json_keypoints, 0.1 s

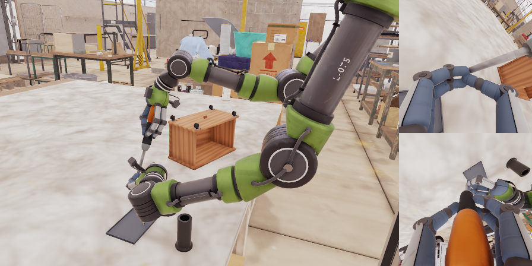R 648 133 240, 0 43 -90, -96 26 13, 19, tips 0 -17 144, 12 21 146, -12 16 146. L 641 190 105, 81 -40 -42, -16 -85 49, 0, tips 0 3 129, 12 -4 131, -12 -4 131. Base. Camera 69 776 565, 48 -80 -35, -85 -53 4
{"right": {"points": [647.9, 81.5, 348.7, 666.0, 128.0, 237.8, 629.0, 138.2, 242.8], "thumb": [0.0, -17.3, 144.3], "index": [11.5, 20.6, 146.3], "middle": [-11.5, 16.3, 146.3]}, "left": {"points": [542.8, 237.2, 156.2, 639.0, 181.2, 110.3, 642.2, 198.3, 100.4], "thumb": [0.0, 2.6, 128.7], "index": [11.5, -3.7, 131.1], "middle": [-11.5, -3.7, 130.7]}, "base": [0.0, 0.0, 0.000]}

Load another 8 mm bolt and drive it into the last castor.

{"right": {"points": [647.4, 83.2, 349.5, 658.7, 130.9, 239.4, 636.1, 138.5, 242.9], "thumb": [0.0, 2.5, 134.6], "index": [11.5, 3.6, 140.2], "middle": [-11.5, 0.2, 139.6]}, "left": {"points": [542.6, 237.0, 156.7, 638.8, 181.0, 110.7, 642.0, 198.1, 100.8], "thumb": [0.0, -0.2, 127.3], "index": [11.5, 0.9, 128.8], "middle": [-11.5, -0.7, 129.5]}, "base": [-0.1, 0.2, 0.000]}
